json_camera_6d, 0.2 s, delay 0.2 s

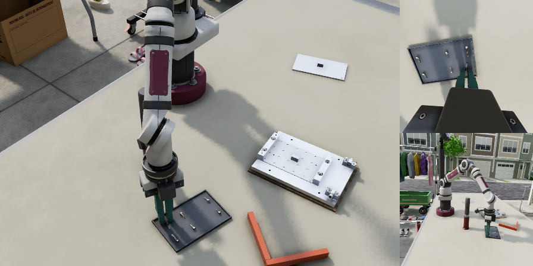R -75 181 976, 1 76 65, -93 25 -28, 6. Camera 821, 1 -72 -69
{"arm": {"position": [-0.075, 0.181, 0.976], "rotation": [0.377, 0.603, -0.703, -0.926, 0.255, -0.277], "gripper": 0.006}}

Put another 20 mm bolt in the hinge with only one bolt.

{"arm": {"position": [-0.074, 0.169, 0.965], "rotation": [0.381, 0.600, -0.703, -0.924, 0.254, -0.285], "gripper": 0.000}}
